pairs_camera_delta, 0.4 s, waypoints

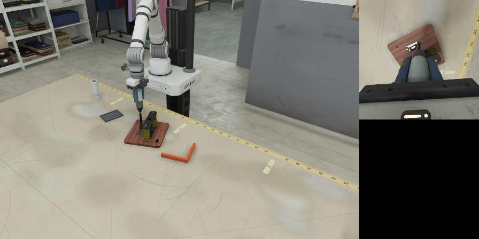R -203 -105 1331, -1 83 55, 53 -46 71, 34. Base. Camera 844, 0 -83 -55

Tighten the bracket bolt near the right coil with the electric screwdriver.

position x=+0 y=+3 z=+3 rotation rx=+0.2 ry=-0.2 rz=+0.3 grip=-34
